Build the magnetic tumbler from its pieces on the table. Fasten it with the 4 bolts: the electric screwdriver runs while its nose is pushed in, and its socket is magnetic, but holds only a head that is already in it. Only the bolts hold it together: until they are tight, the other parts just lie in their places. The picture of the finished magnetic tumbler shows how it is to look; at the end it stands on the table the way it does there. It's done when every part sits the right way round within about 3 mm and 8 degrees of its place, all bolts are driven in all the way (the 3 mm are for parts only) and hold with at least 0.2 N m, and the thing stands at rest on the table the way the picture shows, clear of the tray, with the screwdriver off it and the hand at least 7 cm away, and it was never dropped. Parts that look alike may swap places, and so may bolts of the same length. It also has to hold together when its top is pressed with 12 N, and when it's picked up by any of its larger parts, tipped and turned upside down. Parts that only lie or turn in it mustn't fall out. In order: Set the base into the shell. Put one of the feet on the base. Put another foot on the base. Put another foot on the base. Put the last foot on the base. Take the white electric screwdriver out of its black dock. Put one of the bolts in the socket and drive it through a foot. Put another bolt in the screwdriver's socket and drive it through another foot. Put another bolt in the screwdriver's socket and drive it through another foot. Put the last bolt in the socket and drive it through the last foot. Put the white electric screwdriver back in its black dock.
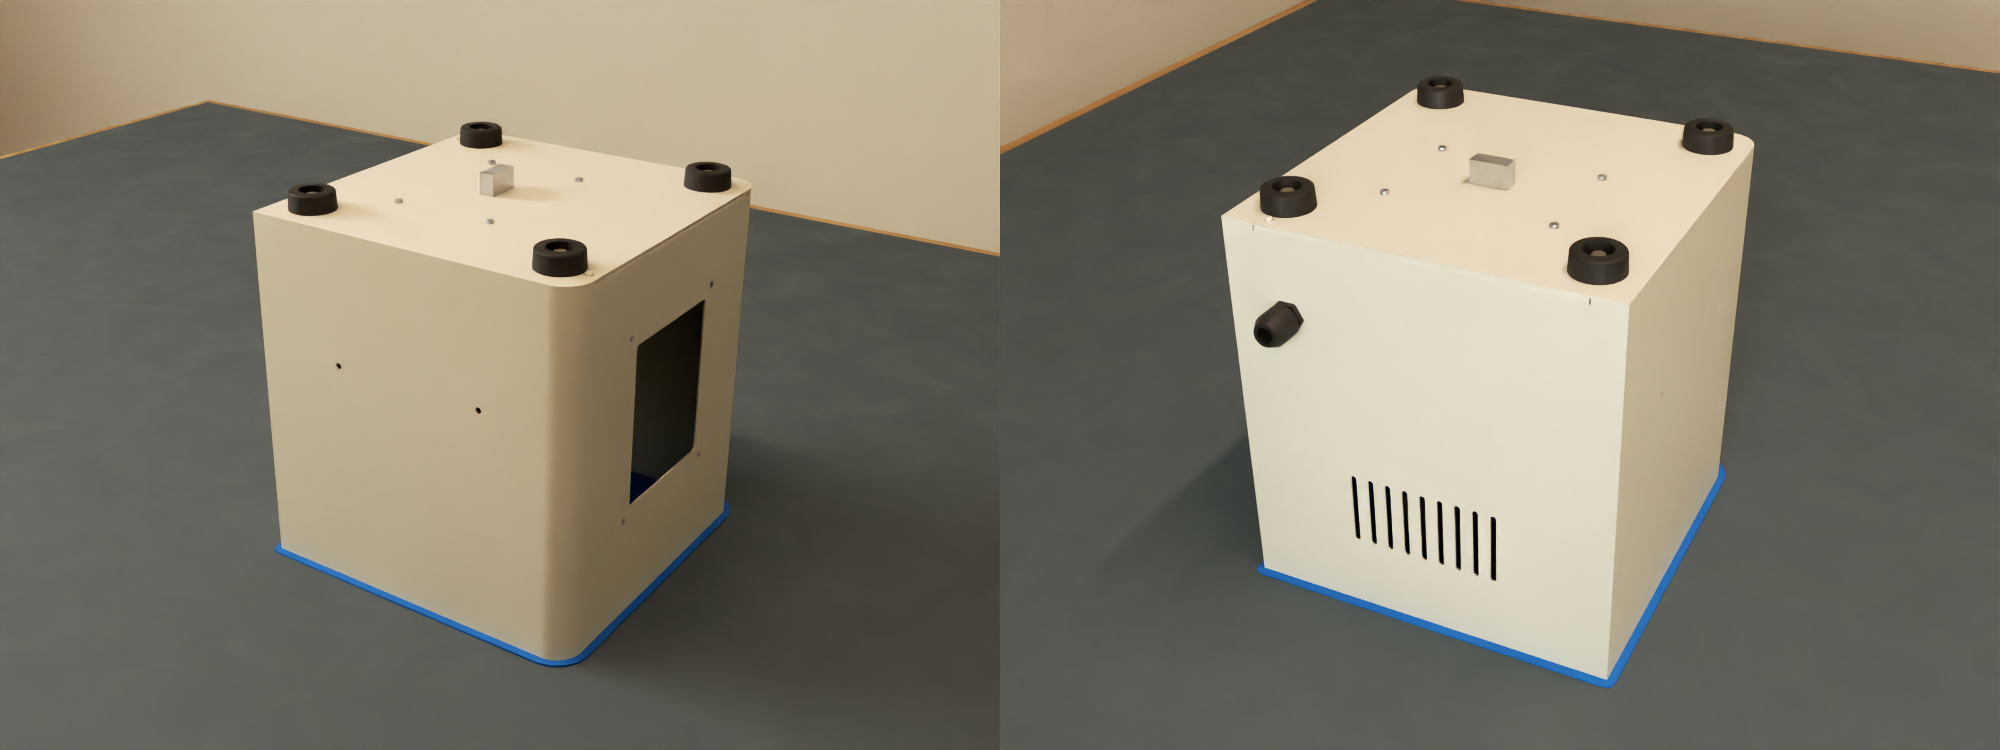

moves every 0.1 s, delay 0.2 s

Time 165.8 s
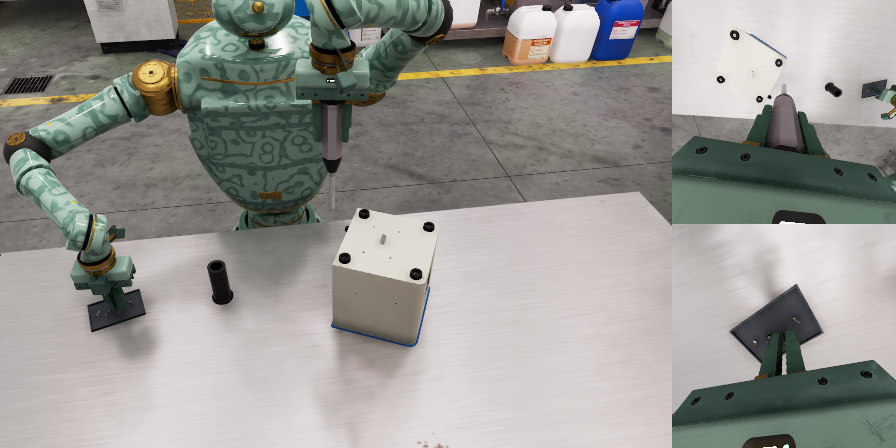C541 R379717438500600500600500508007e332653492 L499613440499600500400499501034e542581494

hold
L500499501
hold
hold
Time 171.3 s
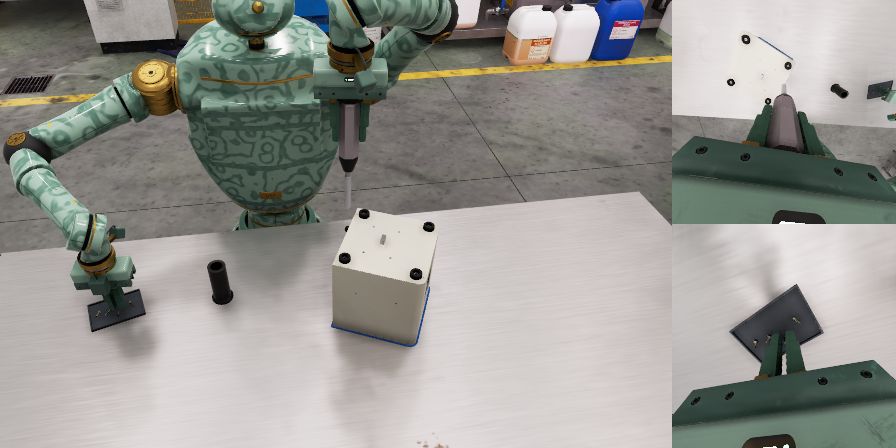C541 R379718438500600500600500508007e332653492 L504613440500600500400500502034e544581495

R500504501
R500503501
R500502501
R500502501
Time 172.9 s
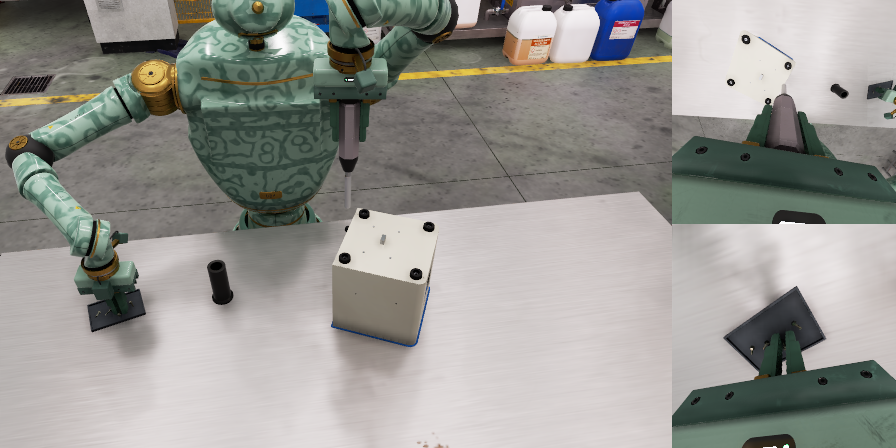C541 R379722438500600500600500508002e332655492 L504613440500600500400500502034e544581495

hold
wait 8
R502491501
R506479500500499499500
R517469500500495495500
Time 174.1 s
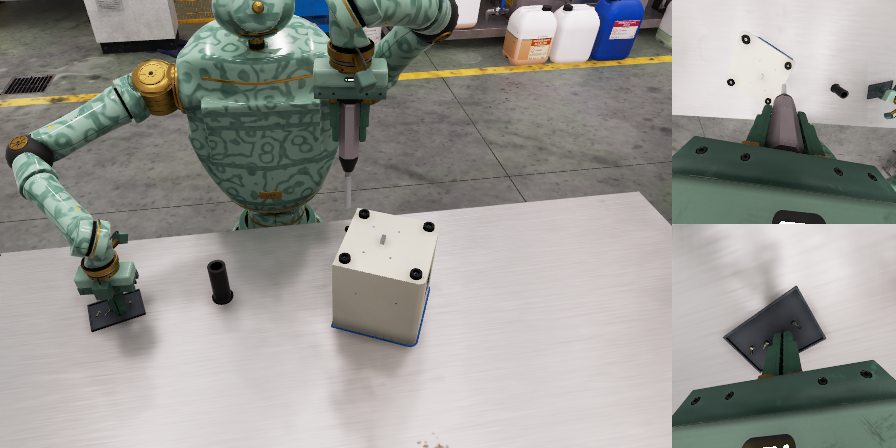C541 R379722438500600500600500508002e332655492 L504613440500600500400500502034e544581495

R533466502500489489500
R544467502498484484500
R549469502497482482500
R549472502496482481500
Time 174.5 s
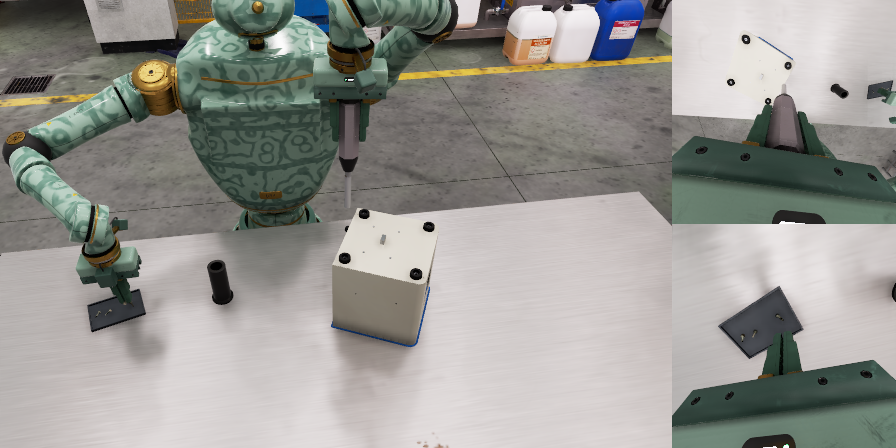C541 R387710438508600500598492516002e333652490 L504613440500600500400500502034e544581495

R549473502494483481500
R550474502493483481500
R551474502492483480500
R552475502491484480500
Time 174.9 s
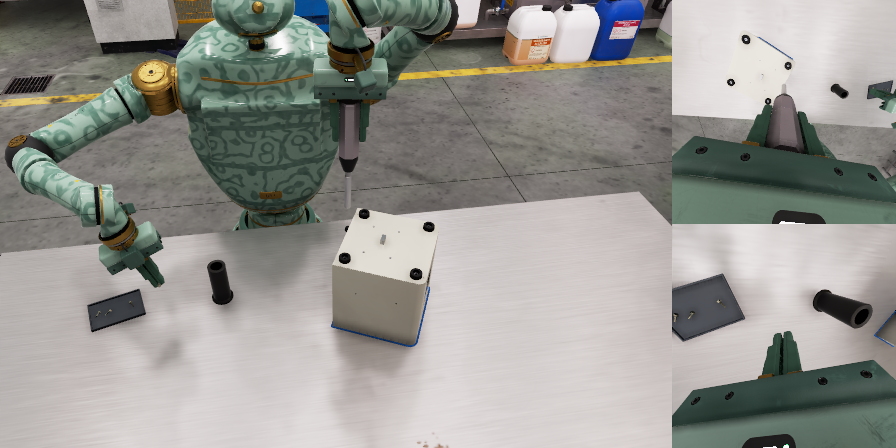C541 R408698438533594499586470542002e336653487 L504613440500600500400500502034e544581495

R554476503490485481500
R554477503488485481500
R554478502487486480500
R553477502487487480500
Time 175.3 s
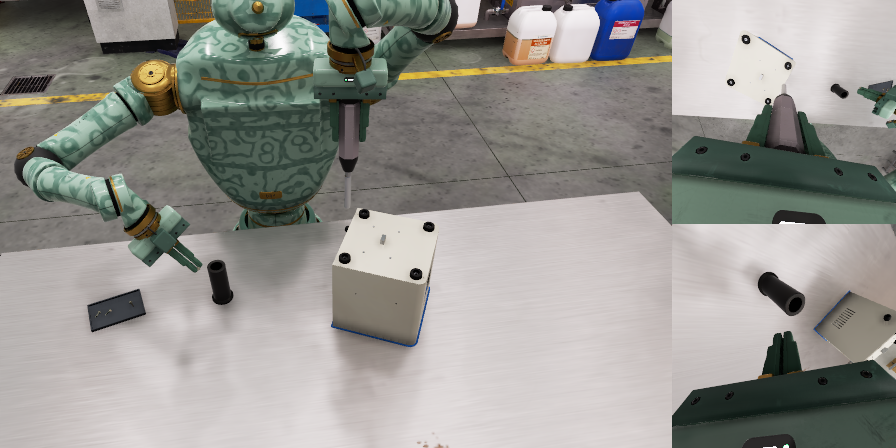C541 R430687438558581499562456565002e342657482 L504613440500600500400500502034e544581495

R552476502486488481500
R552476502484489481500
R551476502484491481500
R551476502484492481500
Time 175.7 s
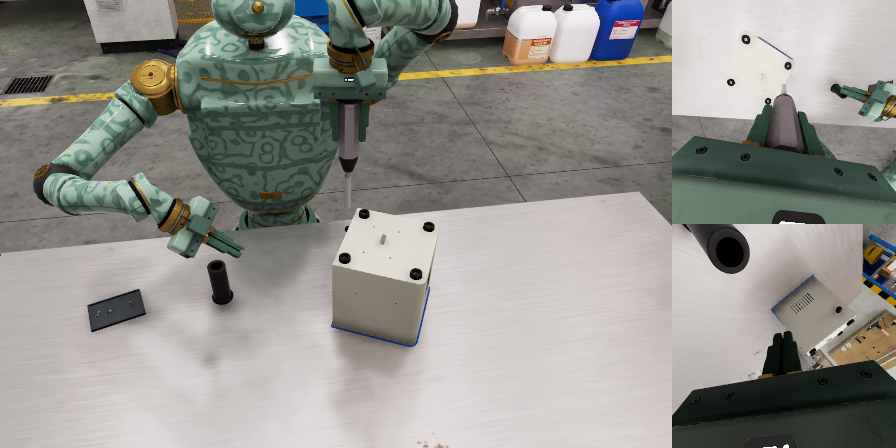C541 R456676439580559499531459586002e354667475 L504613440500600500400500502034e544581495

R551476501483493480500
R551477501482494480500
R551478501482495481500
R550479501483497483500
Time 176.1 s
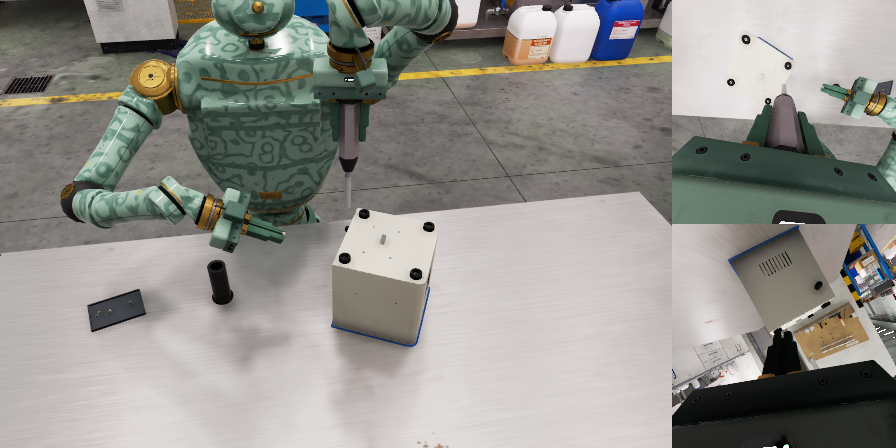C541 R475668439592538498513473596002e365673472 L504613440500600500400500502034e544581495

R547482500486498485500
R539486500490499490500
R529490500
R517493500499501498500
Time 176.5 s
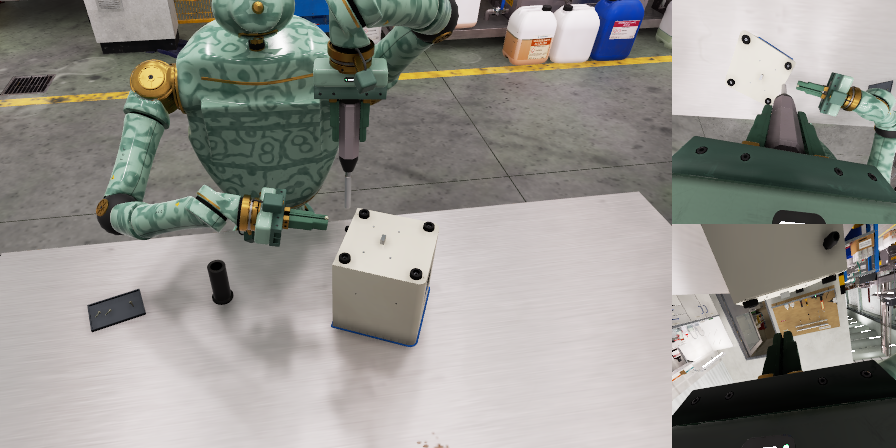C541 R497659439599514498502496600002e383680471 L504613440500600500400500502034e544581495

R507497500
R501499501
hold
hold
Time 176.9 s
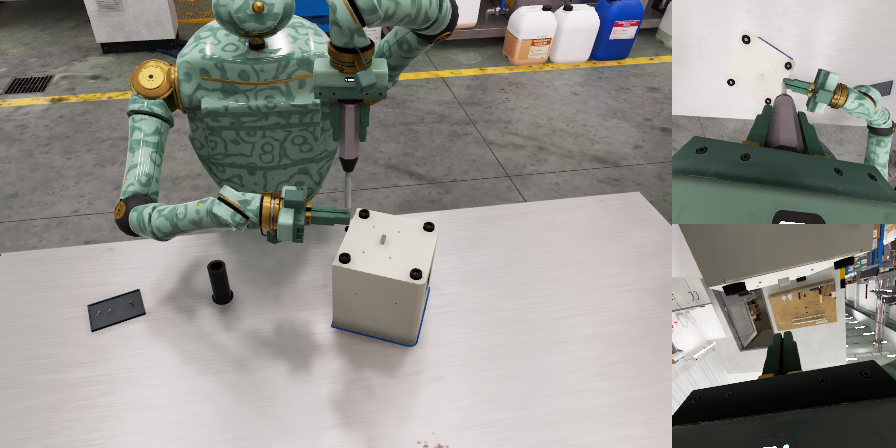C541 R505656439600509497503499600002e391679469 L504613440500600500400500502034e544581495

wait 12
R499497502
R498495502
R498495502
R499495501
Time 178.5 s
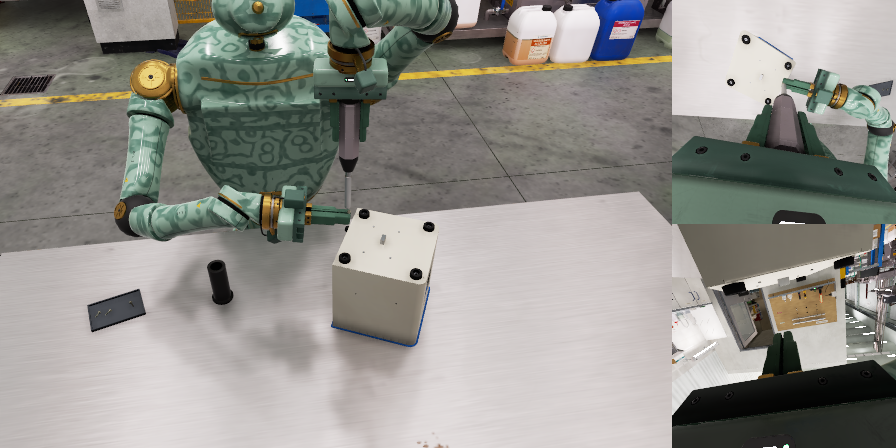C541 R505656439600509497503499600002e391679469 L504613440500600500400500502034e544581495

R499495501
R499495501
R500496501
R500495501
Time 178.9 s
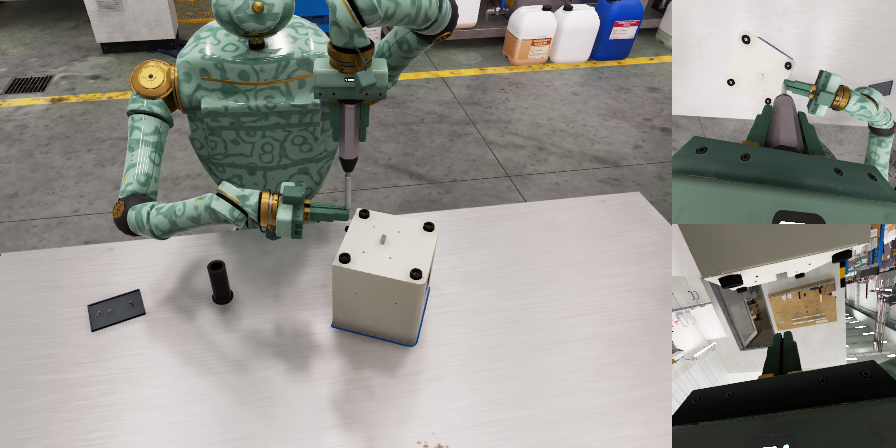C541 R504654439600509497503499600002e390678469 L504613440500600500400500502034e544581495

R500495501
R500494501
hold
hold
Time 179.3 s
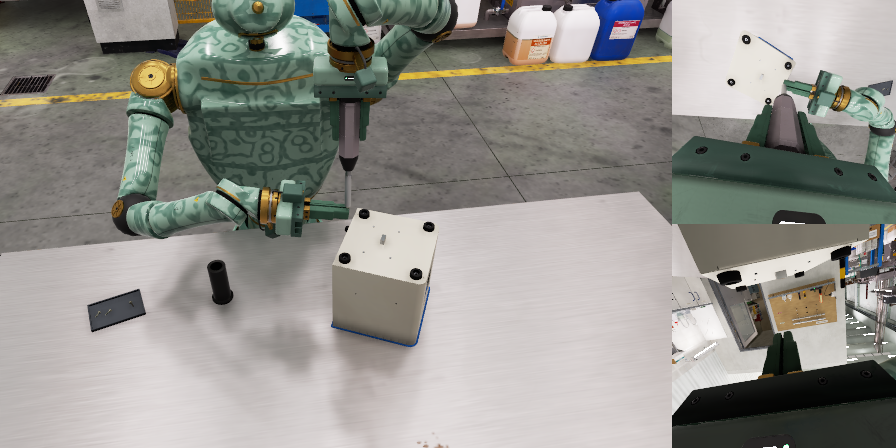C541 R504653439599510497503499600002e390677468 L504612440500600500400500502034e544581495

hold
hold
R500497501
hold
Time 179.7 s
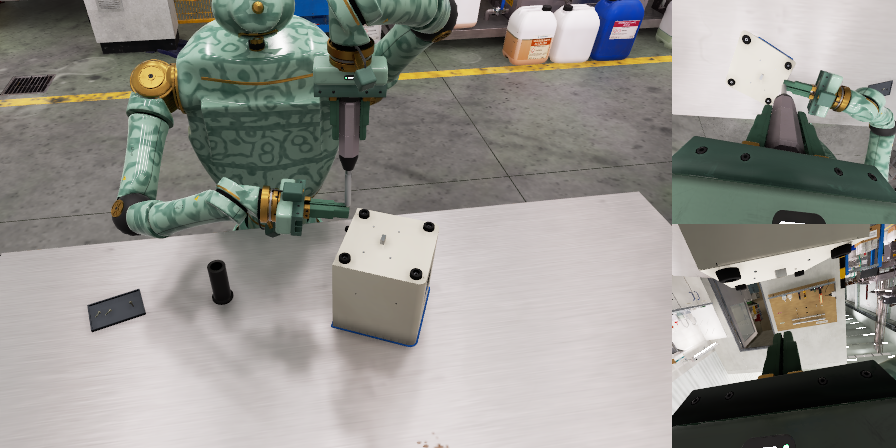C541 R504652439599510497503499600002e390677468 L504612440500600500400500502034e543581495

hold
R500497501
R500496501
hold
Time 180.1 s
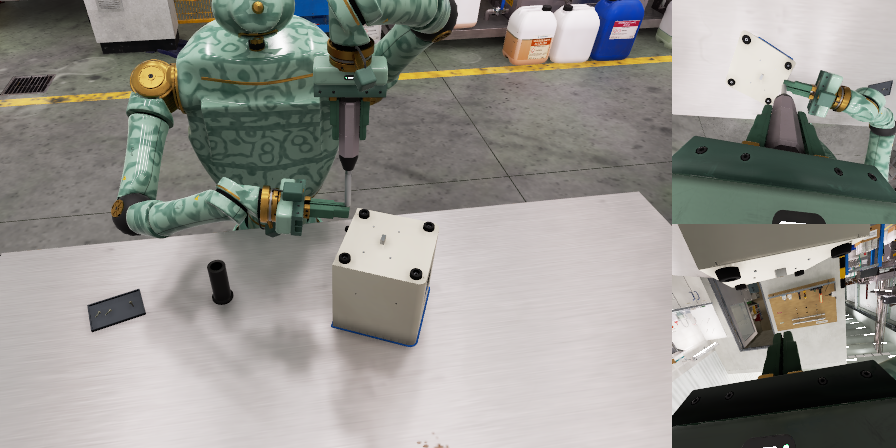C541 R505652439599510497503499600002e390677468 L504612440500600500400500502034e543581495

hold
hold
hold
hold
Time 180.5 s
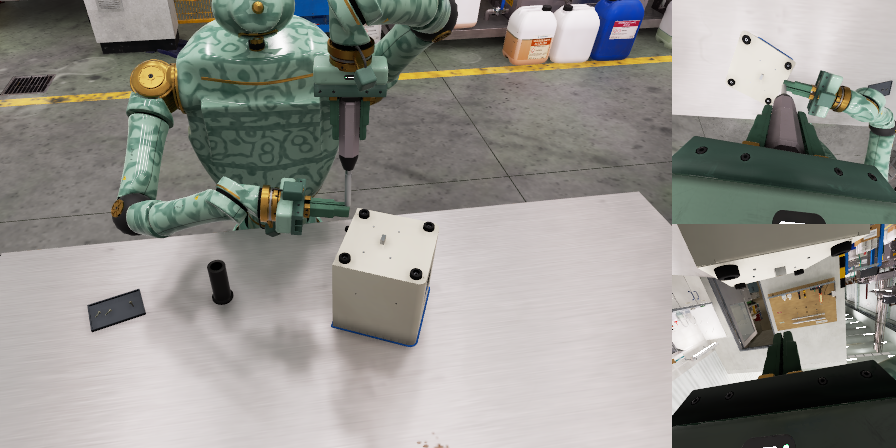C541 R505652439599510498503499600002e390677468 L504612440500600500400500502034e543581495

hold
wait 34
R500498501500500499514
hold
hold
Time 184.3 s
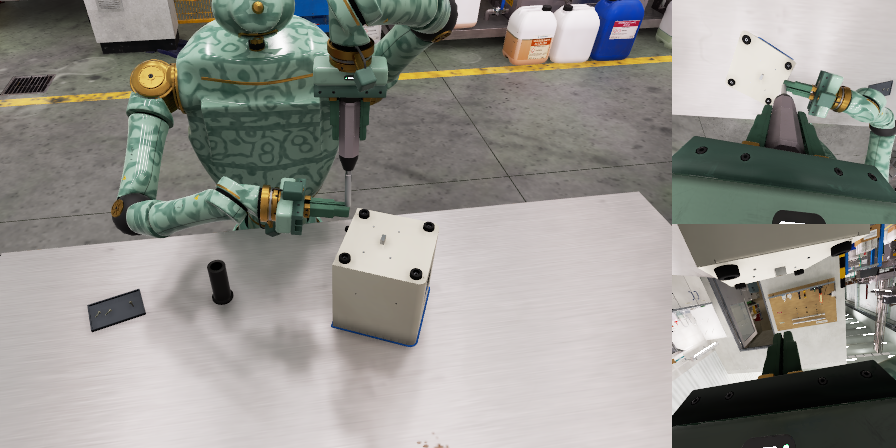C541 R505652439599510497503499600006e390677468 L504612440500600500400500502033e543581495

hold
R498501501
R486501501
R472501501499500501500
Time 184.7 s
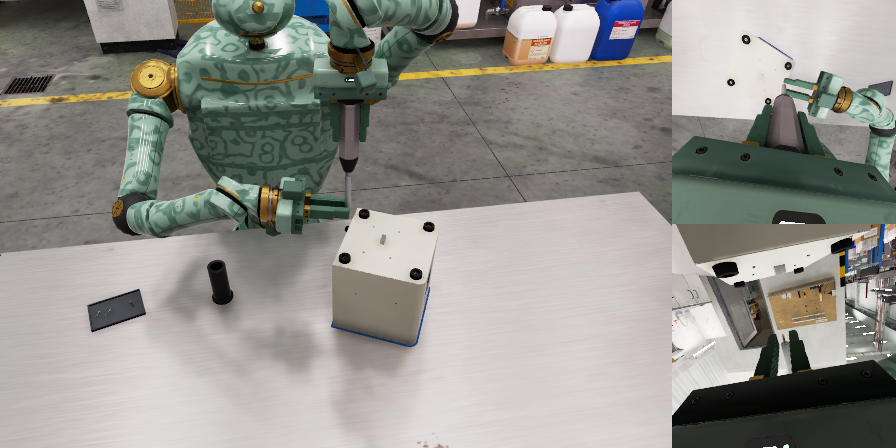C541 R505651439600509497503499600016e390677468 L504613440500600500400500502034e544581495

R461505501496499505500
R454511501494499510500 L499499500
R451515499491498514500 L499508497
R451518498489497516500 L498518493
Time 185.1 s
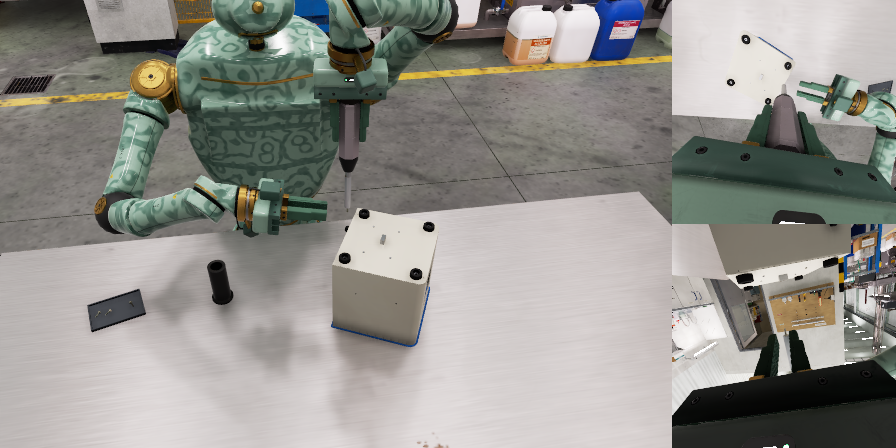C541 R492653439599514497502503600016e381677469 L504613440500600500400500502034e544581495

R451521497489496518500 L497529491
R450522497489495519503 L497535491
R450522497489494519500 L498531494
R449522497490494518495 L498522497
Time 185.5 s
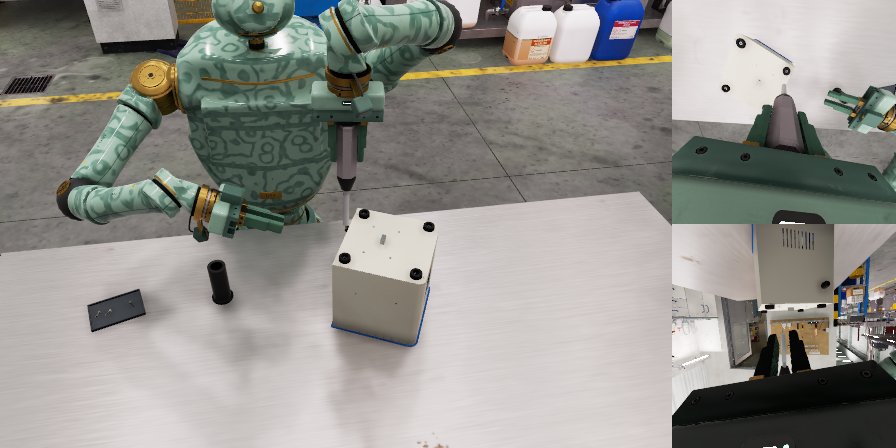C541 R470661438593537497496518598017e362669472 L503623436500600500400500502034e546585492

R449522498490493518500 L499511499
R449522500490492519500
R450522500491492519500
R450522500492492519500
